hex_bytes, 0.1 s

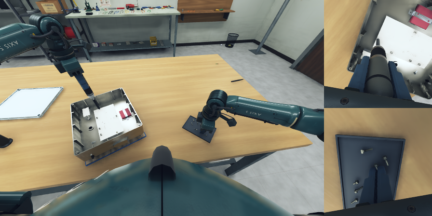R 199 504 303, 0 100 0, -31 0 -95, 2. L -339 306 414, 1 100 1, 65 0 -76, 29. Base. Head 0 48. Camera 519, 0 74 67, 100 0 0

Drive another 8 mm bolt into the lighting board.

800800800800800800FFF800800800800800800DB9800800800800800
